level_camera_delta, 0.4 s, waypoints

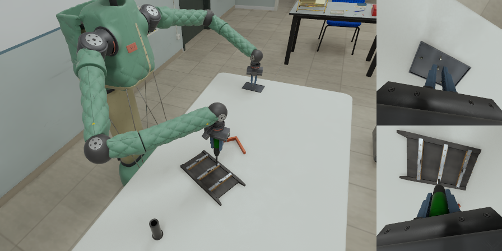R 73 851 831, -1 100 0, -89 -1 46, 31. L 415 974 1598, 0 100 -1, 96 0 -28, 14. Camera 1011, -5 65 76, 100 8 0

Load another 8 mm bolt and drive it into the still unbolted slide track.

R500505500500500499469 L503496510500500500495
